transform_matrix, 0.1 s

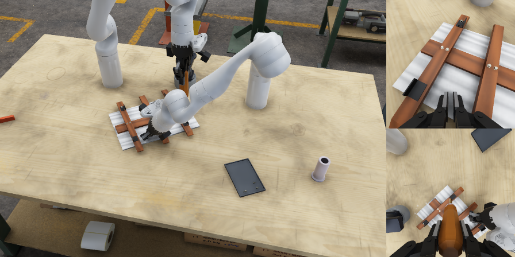R 269 60 253, 0 1 -100, 99 -12 0, 30. L 369 -56 33, -31 -48 -82, -87 50 4, 8. Camera 1254 307 1014, -69 -15 -71, -21 98 0
right matrix: 0.115 0.993 -0.002 0.269 0.993 -0.115 0.005 0.060 0.005 -0.002 -1.000 0.253; gripper: 0.030
left matrix: -0.388 -0.867 -0.312 0.369 -0.721 0.496 -0.483 -0.056 0.574 0.038 -0.818 0.033; gripper: 0.008

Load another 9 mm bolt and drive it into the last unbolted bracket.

right matrix: 0.115 0.993 -0.002 0.269 0.993 -0.115 0.005 0.060 0.005 -0.002 -1.000 0.254; gripper: 0.000
left matrix: -0.386 -0.868 -0.312 0.369 -0.726 0.494 -0.479 -0.054 0.570 0.042 -0.821 0.029; gripper: 0.009
